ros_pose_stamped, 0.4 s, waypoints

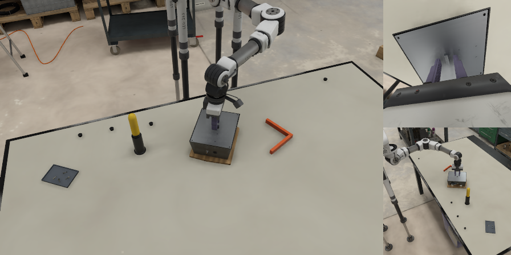R 793 -221 113, 0 0 -100, 84 -54 0, 30. Base. Camera 1576 -527 954, -67 18 -72, 29 95 -4
pose: {position: {x: 0.7930, y: -0.2214, z: 0.1126}, orientation: {x: 0.877, y: 0.481, z: 0.001, w: 0.000}}
gripper: {position: 0.0296}
base: {forward: 0.0000, left: 0.0000, turn_left: 0.000}

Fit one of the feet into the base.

pose: {position: {x: 0.7725, y: -0.1553, z: 0.1341}, orientation: {x: 0.853, y: 0.522, z: 0.013, w: -0.008}}
